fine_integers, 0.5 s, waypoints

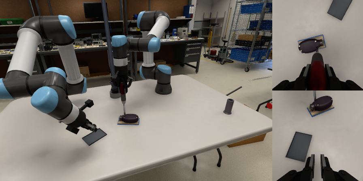R 555 -199 137, -38 41 -83, 74 67 0, 12. L 361 -4 220, 0 -1 -100, -59 -81 0, 30. Camera 1144 -149 581, -87 25 -43, 30 95 -4
55501,-19904,13715,-10534,-23573,-3145,1229,36090,-366,21951,29834,-9672,17,3000

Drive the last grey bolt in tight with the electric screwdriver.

55411,-19920,13733,-10543,-23584,-3125,1229,37016,-713,22572,29838,-9672,16,2023
